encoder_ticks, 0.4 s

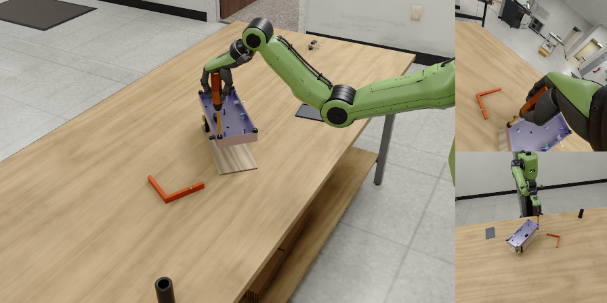R joints 60 8 75 -94 7, 716 -238 295, 7 0 -100, 97 -22 7, 21, tips 15 29 124, 24 64 125, 6 67 125, -10 43 56. Torso joints 663. Base. Camera 384 894 937, 21 -79 -58, -97 -24 -4
2731,2138,2897,976,2133,21,15,29,124,24,64,125,6,67,125,-10,43,56,663,0,0,2048

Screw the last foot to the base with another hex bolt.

2729,2139,2901,975,2132,6,17,50,117,22,58,123,6,54,120,-10,42,56,663,0,0,2048
